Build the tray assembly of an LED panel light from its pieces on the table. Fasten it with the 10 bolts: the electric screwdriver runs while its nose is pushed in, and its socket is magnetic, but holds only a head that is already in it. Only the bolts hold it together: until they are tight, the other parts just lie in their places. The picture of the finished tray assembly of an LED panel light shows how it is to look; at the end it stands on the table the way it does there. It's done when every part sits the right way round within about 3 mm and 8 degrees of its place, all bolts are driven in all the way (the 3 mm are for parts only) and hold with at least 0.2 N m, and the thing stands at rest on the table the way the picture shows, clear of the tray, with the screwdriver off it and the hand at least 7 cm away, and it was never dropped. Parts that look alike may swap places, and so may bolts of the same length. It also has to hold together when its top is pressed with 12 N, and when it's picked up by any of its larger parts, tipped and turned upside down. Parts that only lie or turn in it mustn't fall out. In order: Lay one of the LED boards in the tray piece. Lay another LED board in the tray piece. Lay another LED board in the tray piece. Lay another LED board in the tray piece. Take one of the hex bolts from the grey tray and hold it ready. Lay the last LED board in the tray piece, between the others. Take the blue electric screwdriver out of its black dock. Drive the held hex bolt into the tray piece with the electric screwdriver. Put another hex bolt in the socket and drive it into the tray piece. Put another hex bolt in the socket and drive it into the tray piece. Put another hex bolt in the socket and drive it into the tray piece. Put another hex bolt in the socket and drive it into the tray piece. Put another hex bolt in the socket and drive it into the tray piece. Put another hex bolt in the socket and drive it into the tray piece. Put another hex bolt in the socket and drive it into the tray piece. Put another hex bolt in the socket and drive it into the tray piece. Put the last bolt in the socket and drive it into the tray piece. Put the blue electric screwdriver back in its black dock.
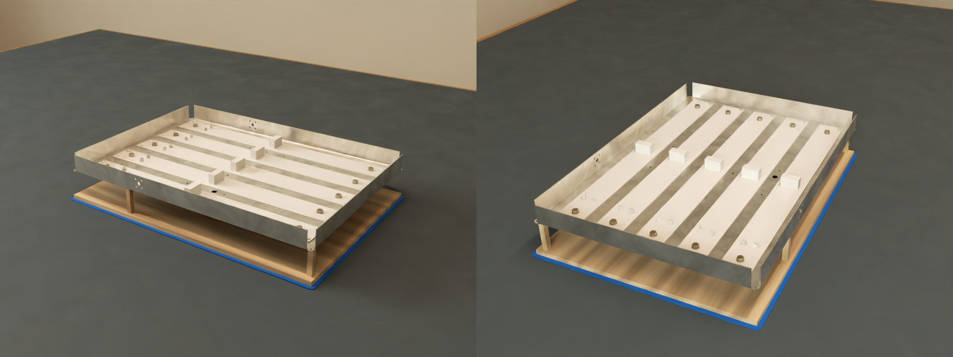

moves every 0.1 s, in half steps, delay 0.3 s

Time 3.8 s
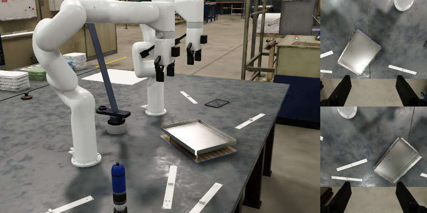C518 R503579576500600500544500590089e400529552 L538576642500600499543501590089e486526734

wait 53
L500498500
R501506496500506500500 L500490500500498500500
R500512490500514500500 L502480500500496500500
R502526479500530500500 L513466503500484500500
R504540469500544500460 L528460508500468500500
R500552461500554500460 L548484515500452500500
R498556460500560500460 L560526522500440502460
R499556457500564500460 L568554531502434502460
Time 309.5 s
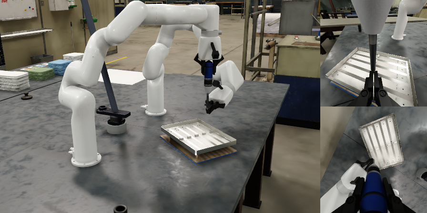C518 R552583625500600500401500485038e452537595 L554631628439536429424500565002e525534708

R498502502500492500500
R499502504498488500500
R499500504500482500500 L500498500
R498500502500478500500
R500498498500474500500
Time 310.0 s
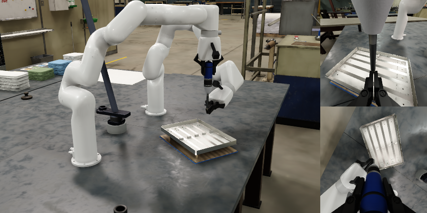C518 R552584625501600499402501480038e452537594 L554631628439536429424500565002e525534707

R500500500500472500500
R502500498500470502500
R503500495500468500500
R504496497500464500500
R504498497500462500500
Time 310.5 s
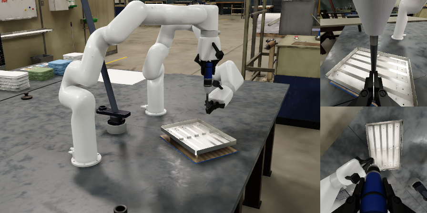C518 R552584625500600500409500458038e452537594 L554631628439536429424500565002e525534708

R504498497500462500500
R500496500498460498500
R498496502498454498500
R497496505500448498500
R496498503500442498500
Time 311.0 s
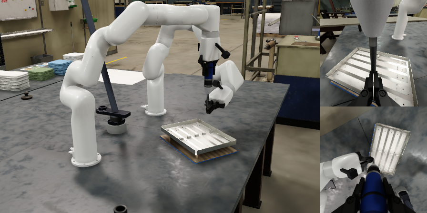C518 R552584625500600500429500429038e453537593 L554631628439536429424500565002e525534708

R497498505500438500500
R500498502502430500500
R502498500502424502500
R502496500502420500500
R502498502502420500500
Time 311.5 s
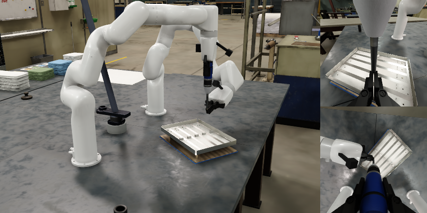C518 R552584625500600500476500403038e452536591 L554631628439536429424500565002e525534708

R502498500502422500500e500500500
R502498500502428500500
R500498500502438498500
R500498500502458498500
R502498500502490500500
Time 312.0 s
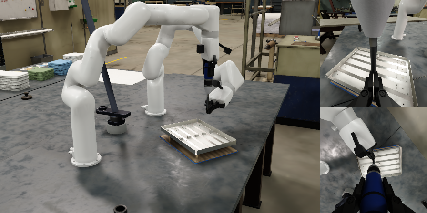C518 R552584625500600501544501410038e453536590 L554631628439536429424500565002e525534708

R500500500500520500500
R500500500500524500500
L500498500
hold
hold
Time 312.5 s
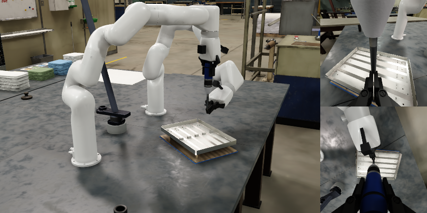C518 R552584625500600501550501414038e453536590 L554631628439536429424500565002e525534707

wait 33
L500500500500500500514
L500500500500500500505
hold
hold
R498490502500502498500 L503500505500498500500
R498480502500506498500 L511500512500494500500
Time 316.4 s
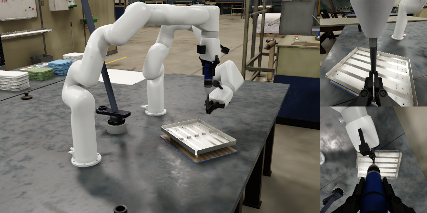C518 R553585625500600501550501413038e453536590 L554631628439536429424500565012e525534708

R490486510500518500500 L524500528502486498500
R476508521500536500500 L540502545505478497500
R460530535500550500500 L551506559509468494500
R452538536500558500500 L556506566515456493500
R452542534500562500500 L555506568519444492503
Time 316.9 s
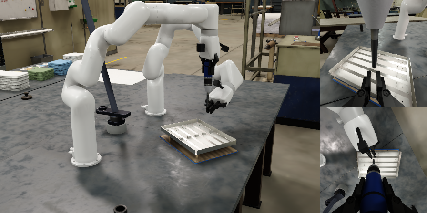C518 R551583626500600501541500409038e451535590 L558631632445537425420501560011e522533710

R451546539500564500500 L547506562523440491503
R449548541500560500500 L536510556525440493503
R455550538500554500500 L531510551527440494494
R466556525500542500500 L532512555528438498500
R482556514500522500500 L530510555527438503500
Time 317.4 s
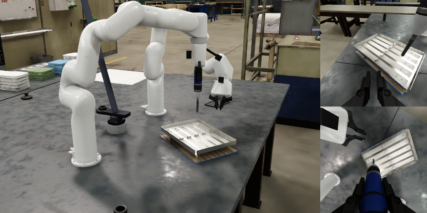C518 R539595636501600500488500401038e442531589 L571633648483552416402500520014e505526715

R495546503 L530510557527438505500
R502532500 L530510555528438507500
R500518502 L527510554526440509500
L527510552525440513500
L525510550521440514500
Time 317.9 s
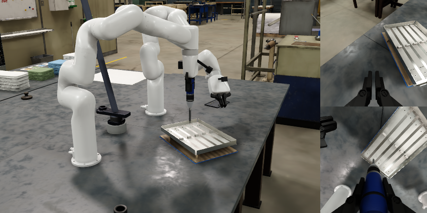C518 R533608640501600500464500407038e440530589 L579635663524570433406500466007e489524717

R502496500 L524510546519444514500
L519510545515450513500
L519506543513452514500
L515508542511452514500
L515506544509448514500
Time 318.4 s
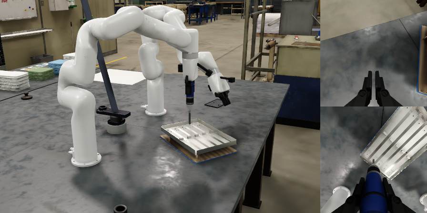C518 R533610641501600500465500406038e441531590 L586638677540585465435500424007e489524715

L512508551508444517500
L513508554506440519500e501504463
L516512558504436520500
L514512556502436518500
L514510556500436518500
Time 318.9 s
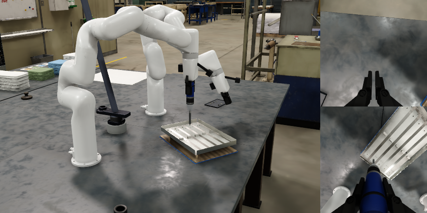C518 R533610641501600500465500406038e441531590 L590640689538592492476501403007e488525709

L511506555497436517500
L506506558495436515500
L503504555495436513500
L504504558495436513500
L502506559492434512500
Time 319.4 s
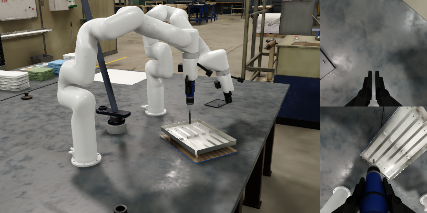C518 R533610641501600500465500406038e441531590 L593643703521597508533501406007e496525709

L500508557492436510500
L497508556491436508500
L499506555491436508500
L498506558491434506500
L498510558493436504500e513506542
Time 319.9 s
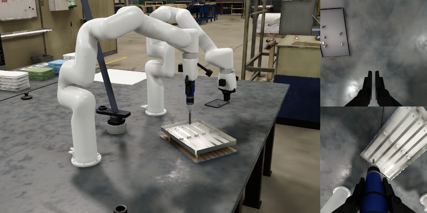C518 R533610641501600500465500406038e441531590 L593644718506599509579501439007e503526719

L496512558493436504500
L494510558493434504500
L495508556494434501500
L495506556494436499500
L497506556494436499500
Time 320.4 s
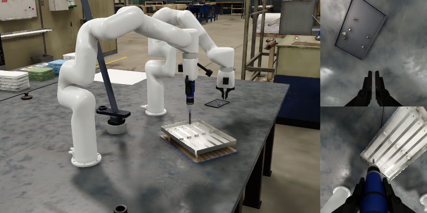C518 R533610641501600500465500406038e441531590 L593647733498600502600503494007e506527729

L498506560493434497500
L496510558493436497500
L496512560493436497500
L498512560495436495500e499506527
L497510556495438495500
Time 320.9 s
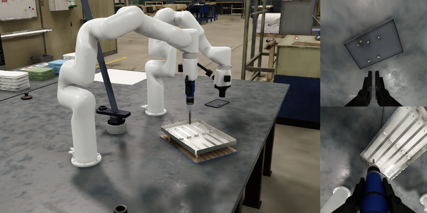C518 R533610641501600500465500406038e441531590 L592649748499600495586503551007e507528734

L497518546497446495500
L496532529497464496500
L495542513498482498500
L497538505500492500500
L500524500
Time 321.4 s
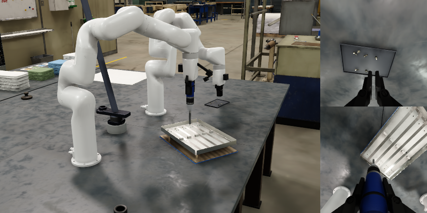C518 R533610641501600500465500406038e441531590 L591652762507599492549504587007e507530740

L502510498
hold
L500500500
hold
hold
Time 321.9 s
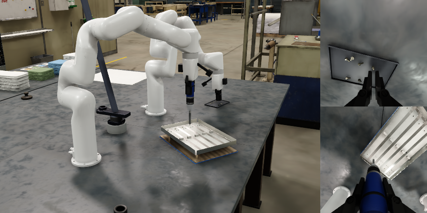C518 R533610641501600500465500406038e441531590 L590659763507599491544505590007e510532744

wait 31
L500500500500498500500
R498498502 L500502500500494500500
R497498505 L500506498500488500500
L500508498500486500500
R498498502 L500508498500488500500
R500500500 L500508500500492500500
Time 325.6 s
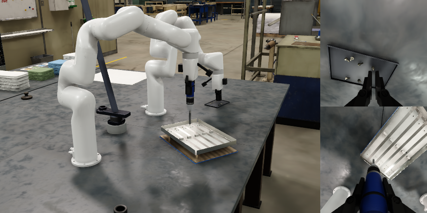C518 R533610641501600500465500406038e441531590 L590660764508599492541504591007e510532744

R500502502 L500508500
R500502500 L500506502
L502504502
R500500498
R500502500
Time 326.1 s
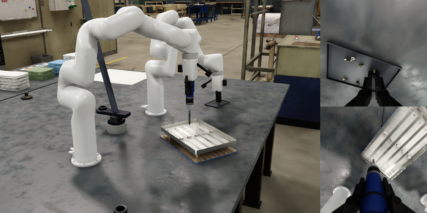C518 R533611642501600500465500406038e441531590 L590662763508599492534505594007e511532744

R500500500
hold
L500502498500500498493
hold
hold
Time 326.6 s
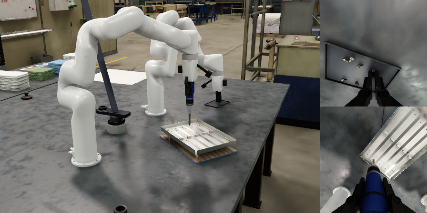C518 R533612641501600500465500406038e441531590 L590662764508599492534504594006e511532745

hold
hold
hold
hold
hold
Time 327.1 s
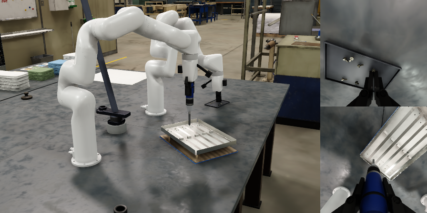C518 R533612641501600500465500406038e441531590 L590662763509599493534504594002e511532744

hold
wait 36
L500500500500502502500
R502500498 L500490500500506502500
R502502498 L500478500500512502500
R500504498 L499462496503528504500
